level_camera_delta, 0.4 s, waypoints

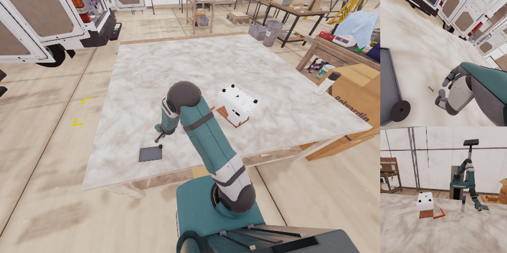R -207 764 491, -3 100 4, -63 -5 78, 3, tips 18 34 106, 18 61 108, 6 44 74. Base. Camera 788, 0 80 59, 100 0 0

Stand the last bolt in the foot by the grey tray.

R496506496500499500501t500499500i500500500m500500500 B500500500
